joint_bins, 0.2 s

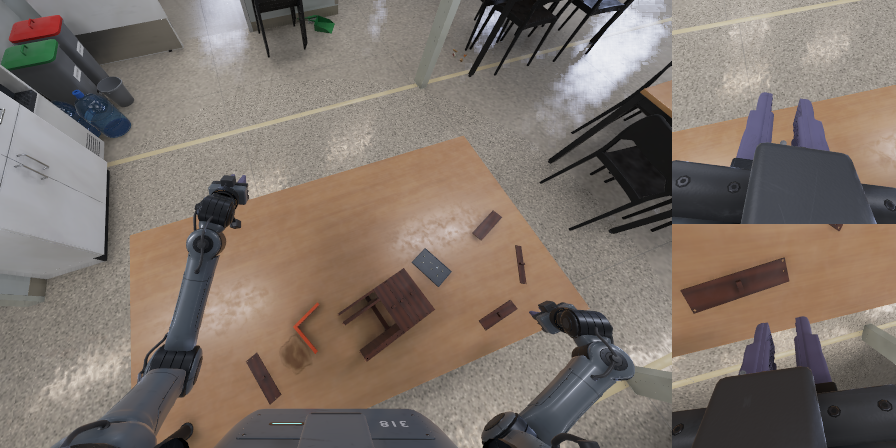R joints -15 15 59 90 -48 -67 -31, 222 -678 190, 13 -30 -94, 42 -85 33, 22. L joints 6 20 -7 105 -3 -55 14, 621 317 374, 82 11 -57, 1 -99 -17, 22. Torso joints 645. Base. Head 0 68. Camera 217 0 993, 38 0 -93, 0 -100 0

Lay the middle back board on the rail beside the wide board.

136 139 121 94 132 132 123 59 128 128 128 128 128 128 128 59 128 128 128 128 128 128
